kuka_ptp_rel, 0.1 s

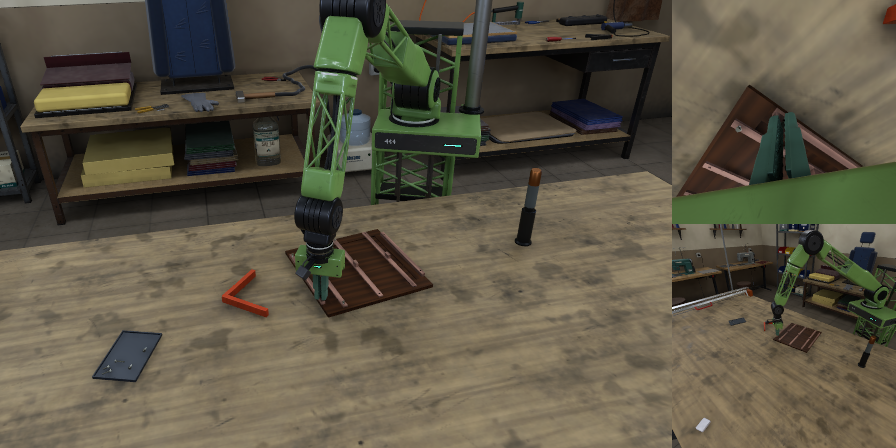R joints 11 56 102 1 21 170, 857 -152 15, 1 0 -100, -3 -100 0, 6. Torso joints 700. Base. Camera 1938 111 874, -85 -18 -50, -20 98 -1

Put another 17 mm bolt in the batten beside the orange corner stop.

GRIP(0.0)
